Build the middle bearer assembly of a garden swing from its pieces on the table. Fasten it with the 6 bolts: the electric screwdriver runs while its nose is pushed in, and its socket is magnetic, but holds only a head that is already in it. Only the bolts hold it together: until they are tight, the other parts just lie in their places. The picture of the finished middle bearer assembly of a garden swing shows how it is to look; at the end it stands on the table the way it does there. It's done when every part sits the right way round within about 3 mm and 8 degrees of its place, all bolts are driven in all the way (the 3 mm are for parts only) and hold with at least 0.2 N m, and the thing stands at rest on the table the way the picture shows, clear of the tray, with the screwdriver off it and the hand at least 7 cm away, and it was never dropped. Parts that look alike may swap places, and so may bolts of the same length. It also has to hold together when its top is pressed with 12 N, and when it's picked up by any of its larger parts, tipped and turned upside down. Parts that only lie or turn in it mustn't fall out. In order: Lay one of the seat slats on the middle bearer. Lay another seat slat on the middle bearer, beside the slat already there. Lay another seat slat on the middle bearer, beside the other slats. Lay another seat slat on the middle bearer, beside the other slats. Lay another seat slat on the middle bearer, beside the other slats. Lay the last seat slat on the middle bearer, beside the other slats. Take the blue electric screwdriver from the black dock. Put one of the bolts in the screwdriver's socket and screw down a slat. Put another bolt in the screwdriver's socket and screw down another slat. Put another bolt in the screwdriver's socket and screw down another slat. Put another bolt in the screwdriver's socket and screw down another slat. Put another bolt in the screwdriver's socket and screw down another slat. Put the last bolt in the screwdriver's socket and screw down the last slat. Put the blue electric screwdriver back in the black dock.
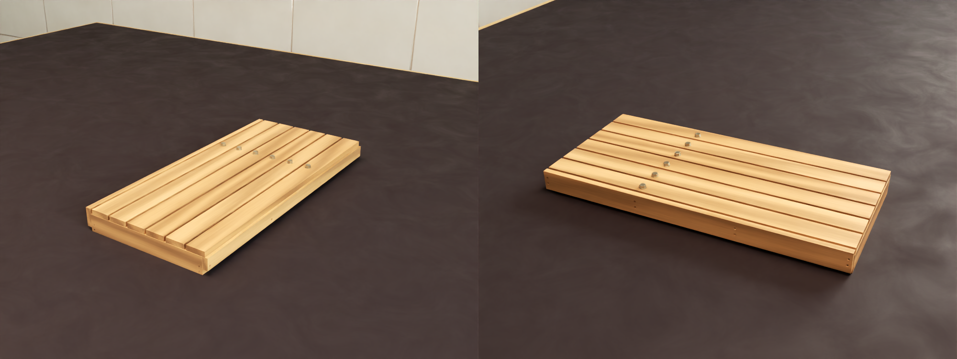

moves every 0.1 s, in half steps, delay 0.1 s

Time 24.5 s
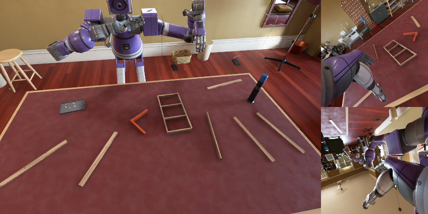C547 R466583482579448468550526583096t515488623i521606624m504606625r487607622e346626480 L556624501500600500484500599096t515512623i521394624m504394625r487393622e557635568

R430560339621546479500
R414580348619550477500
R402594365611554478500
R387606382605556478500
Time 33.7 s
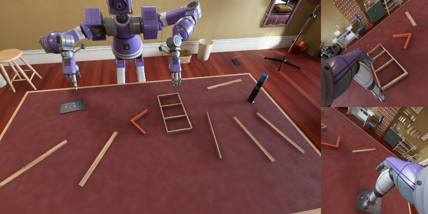C547 R381650438500600500516500401072t515488623i515606624m506544575r490540566e321628505 L520662461500600501484499599096t515512623i521394624m504394625r487393622e553588547

hold
L500500500500502500500
hold
hold
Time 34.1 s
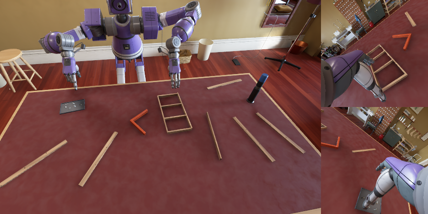C547 R381650438500600500516500401072t515488623i515606624m506544575r490540566e321628505 L519662460500600501485499599096t515512623i521394624m504394625r487393622e552588545

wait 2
B500497504
B501493511
B502489517
B503485523
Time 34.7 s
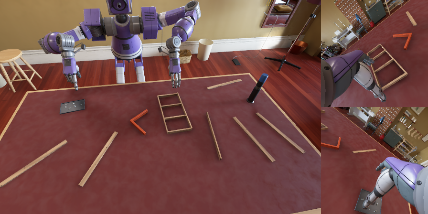C547 R382650436500600500518500402072t515488623i515606624m506544575r490540566e320628503 L520662462500600501483499599096t515512623i521394624m504394625r487393622e551588546

B504481529
B504477535
B504474540
B505471544
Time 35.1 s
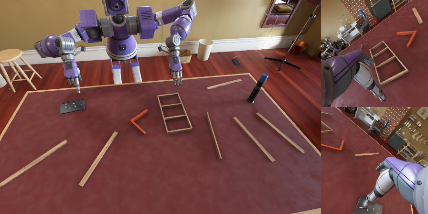C547 R387650429500600500528500404072t515488623i515606624m506544575r490540566e319628491 L522662467500600501474499596096t515512623i521394624m504394625r487393622e546588554

B506469547
B507467551
B508465554
B508464556
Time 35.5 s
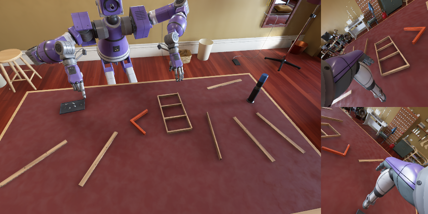C547 R396650419500600500542500409072t515488623i515606624m506544575r490540566e320628471 L523662477500600501459499591096t515512623i521394624m504394625r487393622e535588566

B507464556
B507463556
B508463557
B507464555
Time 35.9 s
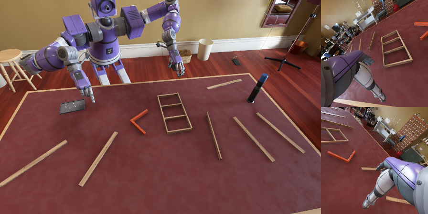C547 R409650409500600500557500418072t515488623i515606624m506544575r490540566e324628447 L524662488500600501444499583096t515512623i521394624m504394625r487393622e519588578

B507465555
B507467551
B506469548
B505472544
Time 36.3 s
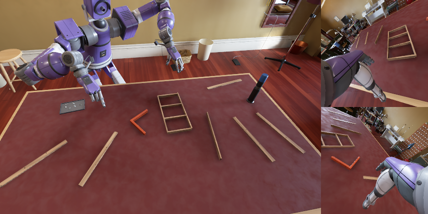C547 R422650402500600500569500428072t515488623i515606624m506544575r490540566e333628425 L522662499500600501431499573096t515512623i521394624m504394625r487393622e503588586

B505474540
B504478534
B503481529
B503484523
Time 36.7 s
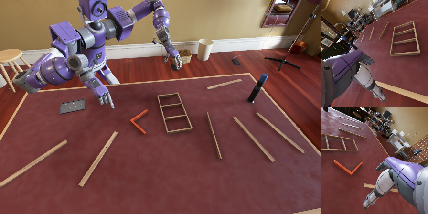C547 R432650398500600500577500437072t515488623i515606624m506544575r490540566e341628410 L520662506500600501423499564096t515512623i521394624m504394625r487393622e490588591

B502489517
B501493511
B500497505
hold
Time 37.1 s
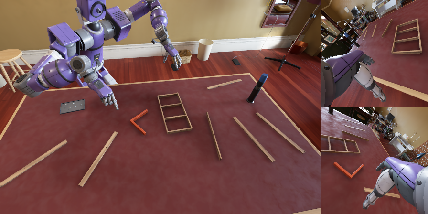C547 R436650397500600500580500440072t515488623i515606624m506544575r490540566e345628403 L519662509500600501420499561096t515512623i521394624m504394625r487393622e484588593

hold
hold
hold
hold
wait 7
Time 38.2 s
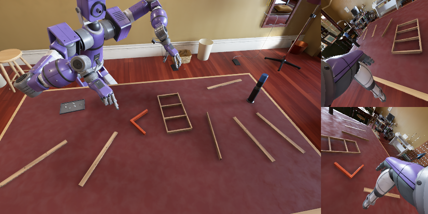C547 R436650397500600500580500440072t515488623i515606624m506544575r490540566e345628403 L519662509500600501420499560096t515512623i521394624m504394625r487393622e484588593

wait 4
Rt500502501i500499501
R497506492500498500500t500507502i500493502
R495516480500496500500t500512501i500488501
R491526463500494500500t500513501i500488501
R490536449500492500500i500492498
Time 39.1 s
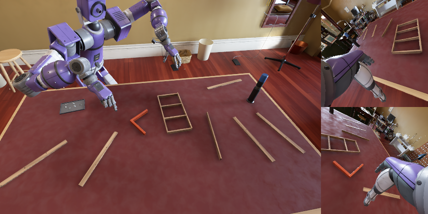C547 R435652394500600500582500442058t515496625i515594626m506544575r490540566e344628403 L519662509499600501420499560096t515512623i521394624m504394625r487393622e484588593

R487546437500488500500i499491490
R485554433500486500500t500501497i500489483
R485560427500486500500t500505492i501490484
R486562425500488500500t500510485i501491492
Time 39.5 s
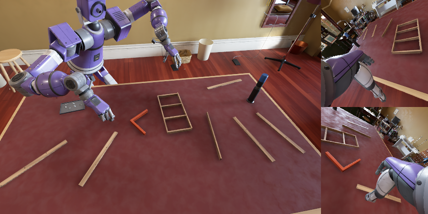C547 R432663380499600500587500450042t515504624i515579612m506544575r490540566e339628405 L519662509499600501420499560096t515512623i521394624m504394625r487393622e484588593

R486560425498488500500t501510484i501497498
R483558427498486500500t501511489i501495500
R481556427500486498500t500507497i500498499
R478558425500488498500t499506500i501490497m500500498r500500498
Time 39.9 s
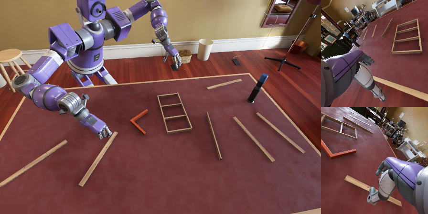C547 R428676363499600500591501459025t517518607i517573608m506544575r490540566e339632405 L519662509500600501420499560096t515512623i521394624m504394625r487393622e484588593

R481558435498488500500t501514496i503483493m500500497r500500497
R488558447498490500500t502522491i504478489m500500497r500500497
R493554462498492500500t501497500i499507503m500500502r500500502
R498544478t500491503m500500502
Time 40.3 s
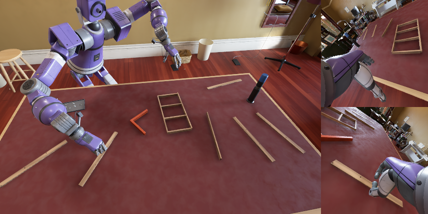C547 R425689350500600500594500467000t517536602i520553599m506544572r490540563e346638405 L519662509500600501420499560096t515512623i521394624m504394625r487393622e484588593

R499538488m500500502
R500532494
R502526498e506504500
R502522500
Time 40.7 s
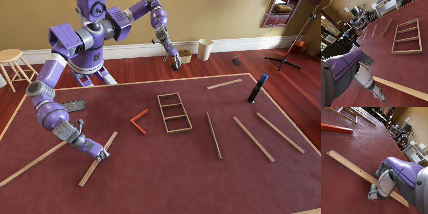C547 R425697347500600500595500468018t517524607i517570607m506544574r490540566e350642406 L519662509500600501420499560096t515512623i521394624m504394625r487393622e484588593

R500512500
hold
hold
Rt500499500
hold
Ri499501501
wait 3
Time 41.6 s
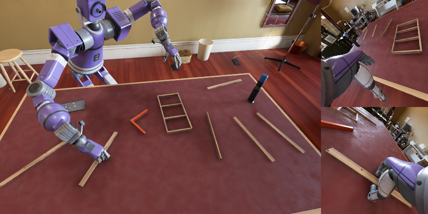C547 R425699347500600499595500468019t517523606i517570607m506544574r490540566e350642405 L519662509500600501420499560096t515512623i521394624m504394625r487393622e484588593

hold
hold
R500504500
R500506500i499501502
hold
R498508500i499502502
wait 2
Rt500505500i500496501
Rt501511500
Ri501495500
R498508502t500504500i500495500
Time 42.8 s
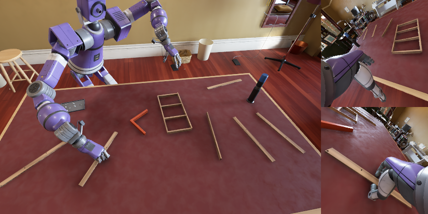C547 R425699347500600499595499468013t517528606i517567607m506544574r490540566e350642406 L519662509499600501420499560096t515512623i521394624m504394625r487393622e484588593

Rt500498500i500495501
Rt500494500i500499500
Rt500500498i500497498m500500498r500500498
Rt500505497i501493497m500500497r500500497
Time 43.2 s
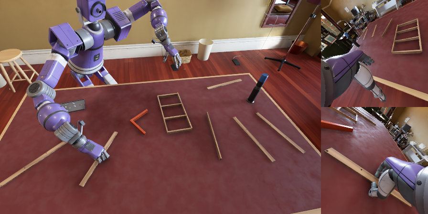C547 R425699347500600499595499468009t517530606i518564607m506543574r490540566e350642406 L519662509499600501420499560096t515512623i521394624m504394625r487393622e484588593

R498508502t501510497i502490497m500500497r500500497
Rm500500497r500500497
Rt501509497i502490497m500500497r500500497
Rt501510496m500500497r500500497
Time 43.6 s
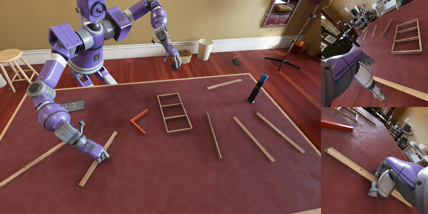C547 R425699347500600499595499468007t518531605i518562607m506544571r490540563e350642406 L519662509500600501420499560096t515512623i521394624m504394625r487393622e484588593

Rm500500497r500500497
Ri501489496m500500497r500501497
Rm500500497r500501497
Rm500500497
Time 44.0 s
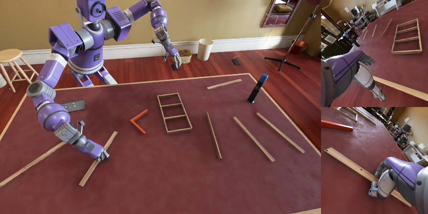C547 R425699347500600499595499468007t518531606i519562607m506544567r490541559e350642406 L519662509500600501420499560096t515512623i521394624m504394625r487393622e484588593

Rm500501498r500501498
Rm500501498
Rr500501499
Ri502489495
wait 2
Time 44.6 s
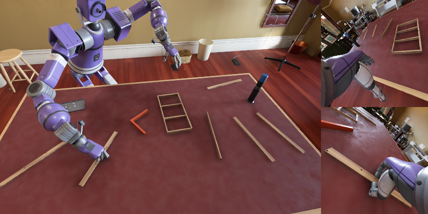C547 R425699347500600499595500468007t517531606i518562607m506545563r490543556e350642406 L519662509500600501420499560096t515512623i521394624m504394625r487393622e484588593

hold
hold
hold
hold
hold
hold
hold
hold
hold
hold
Rt501509496
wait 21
Lr500504501
Li501500500m501500500r500524499
Li502500500m502500500r501558481
Li502500500r502558455
Lr503536450
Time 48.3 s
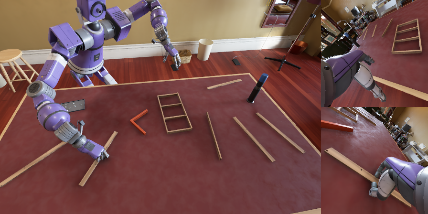C547 R425699347500600499595500468007t517531606i518562607m506545563r490543556e350642406 L519662509500600501420499560096t515512623i523395624m505394625r488440612e484588593

hold
Lr501501489
Lr500499495
hold
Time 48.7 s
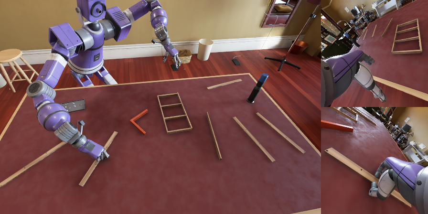C547 R425699347500600499595500468007t517531606i518562607m506545563r490543556e350642406 L519662509500600501420499560096t515512623i523394624m506394625r490461569e484588593

R500502502 L500498496498498502500t500495501i500508501m500505500
R500488502 L497494490492494507500t500490501i500514501m500511500r500500499
R502466506502500500500 L495488482487490509500t500489501i501514500m500512500
R507438512504502498500 L492484479483488513500t500487500i501511500m500512500
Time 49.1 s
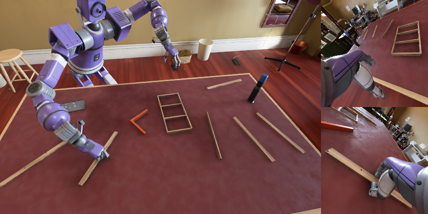C547 R425698348500600500595500468007t518531606i518562607m506545563r490543556e350642405 L518661507496600497418499558086t515505624i523406625m506402625r490460566e484588593

R516428523508508495500 L494482474481486515500t500488500i500512500m500512500
R529434540515516489500 L496482470479486516500t500488500i500513500m500512500
R536444551523520484500 L494482470479486518500t500487500i500512500m500512500
R538454557525520484500 L492482471479486518500t500489500i500512500m500512500
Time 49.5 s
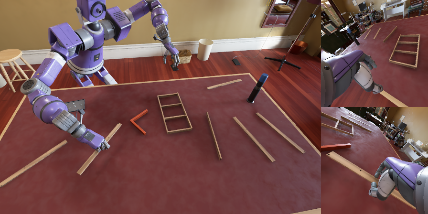C547 R430683355506600508592497460007t518531607i518562607m506545563r490543556e347637405 L517657501486597481413497549055t515490624i524422625m506417625r490460566e484588592

R538460557525520486500 L492482473481486517500t500490500i500505500m500512500
R536462557527520486500 L494480472481486519500t500491500i500505500m500505500
R536462555529522486500 L494478470481486519500t500497500m500505500
R536464553529522488500e498492498 L492478471481488519500t500497500
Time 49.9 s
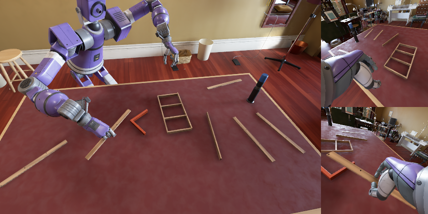C547 R439674368520595525584497445007t518531607i518562607m506545563r490543556e344636405 L515653494475590465409490541032t515477624i524431625m506429625r490460566e485588591

R536468551529520490500 L492480471484488521500t500494499i499504499m500504499r500500499
R536468553529518490500 L494480470484488521500t501483496i499508498m500508497r500500497
R538472555529518490500 L494482472484488521500t500499500i500499500m501500500r500500501
R540474557531518490500 L492484475484488521500t500505501r500500501
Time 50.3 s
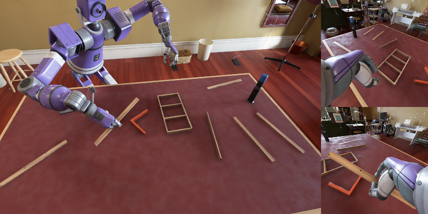C547 R448666381532585541574504433007t518531607i518562607m506545563r490543556e344635405 L513648486465580452408480534015t516467622i523437624m506436624r490460564e486588589

R541476559531518492500 L492484475484488521500
R539478561532516494500 L492484473484490523500
R537478561532516494500 L492486471484490523500
R539476559534516493500 L490484469486490523500
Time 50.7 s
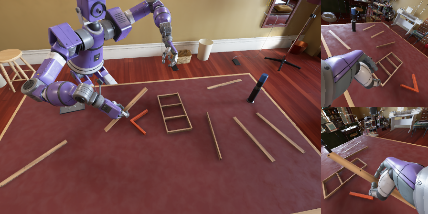C547 R457660395543572555565517426007t518531607i518562607m506545563r490543556e347637404 L510644480457567439410468529027t515474624i524432625m507432625r490460566e487589587

R541472559534514493500e526506498 L490482469486492523500
R541470559534512495500 L492482471484492525500
R541470559534512495500 L492484473486492525500
R541470561534510495500 L492486473486492525500
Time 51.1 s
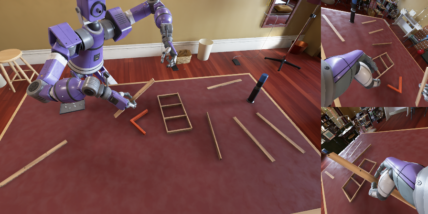C547 R466653408552554566558534426007t518531607i518562607m506545563r490543556e353639404 L508639473450550429415455527027t515474624i524432625m507432625r490460566e489590585

R541468559536510497500 L492486471486494525500
R541466561536510497500 L492484471486494525500
R541468561536508497500 L492482473486494525500
R539468561536506497500 L490482473486496525500
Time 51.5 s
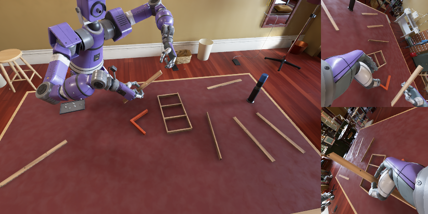C547 R475645422559534574554552433007t518531607i518562607m506545563r490543556e361642405 L506635466446533422424442529027t515475624i524432625m507432625r490460566e491592582

R537468563536506497500 L490484471486496527500
R537470561536504499500e541510507 L490484471486496527500
R536472557536502499500 L490484471486498525500
R536472553534502499500 L492486469486498527500
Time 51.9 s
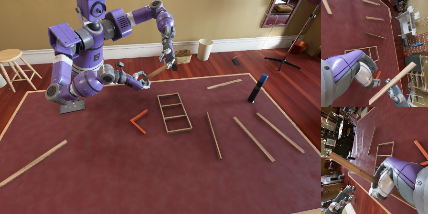C547 R484637436562511578552568449007t518531607i518562607m506545563r490543556e371646406 L503630459444513418436431534027t515475624i524432625m507432625r490460566e493596579

R529476544528502498500 L494488470488498525500
R523480534520500499500 L494490476491500519500
R513488519512500499500 L497494486495500510500
R505494508 L498496494496500506500
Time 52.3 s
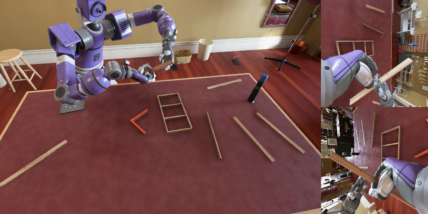C547 R490632445562496578552576462007t518531607i518562607m506545563r490543556e379648409 L502627453443497418448424539027t515475624i524432625m507432625r490460566e495601575

R500500502
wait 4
Rt500509495
hold
B500500495
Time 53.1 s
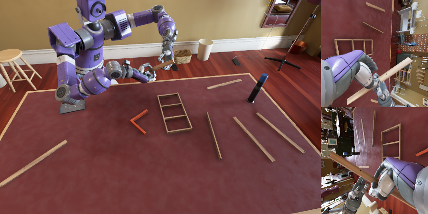C547 R490632446562495578553576463007t518531607i518562607m506545563r490543556e380649409 L502627453443495418449424540027t515475624i524432625m507432625r490460566e496602574

B500500484
B500500469
B501500455
B501501444
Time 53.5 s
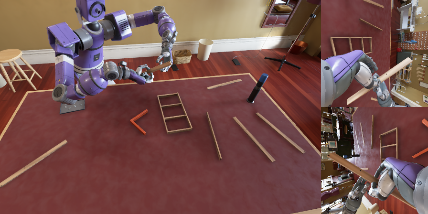C547 R486632440566495575551576460007t518531607i518562607m506545563r490543556e374649409 L498627447439495421451424542027t515475624i524432625m507432625r490460566e498602568

B501501436
B501500432
B500500430
B500501430
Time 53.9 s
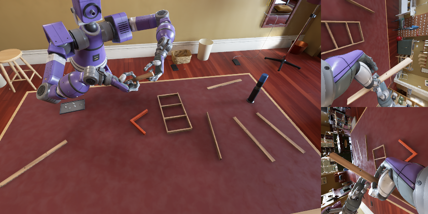C547 R468632421579495561542576451007t518531607i518562607m506545563r490543556e352649411 L481627425425495434460424551027t515475624i524432625m507432625r490460566e503602544

B501501433
B501500442
B501500451
B500500462
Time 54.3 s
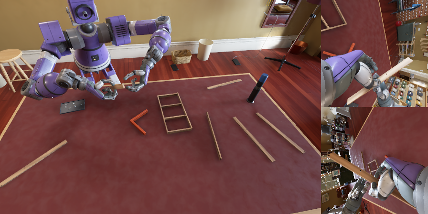C547 R444632404590495544531576444007t518531607i518562607m506545563r490543556e329649419 L458627406414495450471424558027t515475624i524432625m507432625r490460566e504602518

B500500477
B500500491
Rt499509495
hold
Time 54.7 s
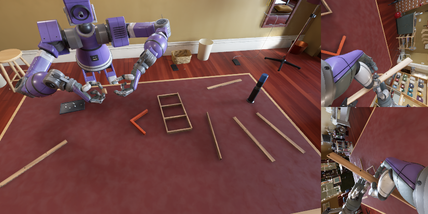C547 R434632399593495536527576441007t518531607i518562607m506545563r490543556e320649423 L448627400410495457475424560027t515475624i524432625m507432625r490460566e503602508

hold
Rt500509495
hold
hold
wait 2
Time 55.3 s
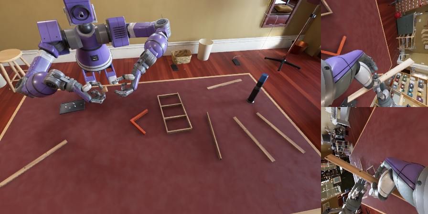C547 R434632399593495537527576441007t517531607i518562608m506545563r490543556e321649422 L448627400410495457475424560027t515475624i524432625m507432625r490460566e503602508

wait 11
Rt501509495
hold
hold
hold
hold
hold
hold
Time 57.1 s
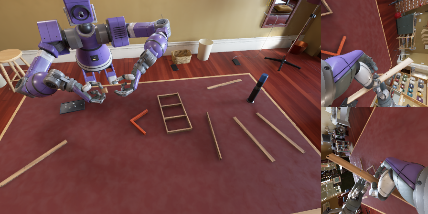C547 R434632399593495537527576441007t518531607i518562608m506545563r490543556e321649422 L448627400410495457475424560027t515475624i524432625m507432625r490460566e503602508

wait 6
L494500498
L483500493500498500500
L471498488
L461498483498498502500
L463500483498498502500
